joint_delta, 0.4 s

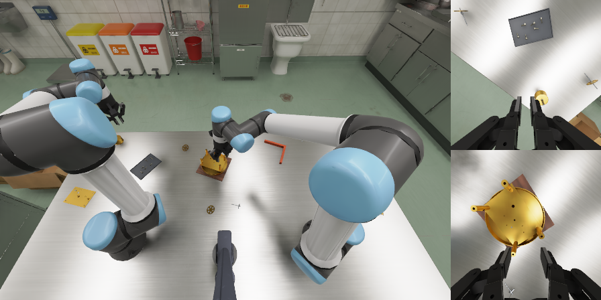R joints 36 15 107 122 90 3, 420 8 124, 1 0 -100, 55 -84 0, 48. L joints -27 7 101 107 89 13, 584 538 224, -1 -2 -100, -64 76 -1, 14. Camera -86 -1 856, 60 -1 -80, -2 -100 0

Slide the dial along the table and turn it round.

L405508536547505503500
